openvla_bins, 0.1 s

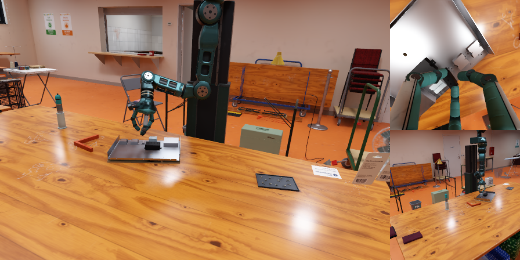R -259 -3 1172, -25 91 33, -36 -41 84, 27, tips 0 -26 152, 13 8 148, -21 12 151. Base. Camera 494, 5 -94 -34

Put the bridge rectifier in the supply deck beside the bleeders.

123 126 131 124 154 129 22 128 128 128 128 128 128 128 128 128 128 128 128
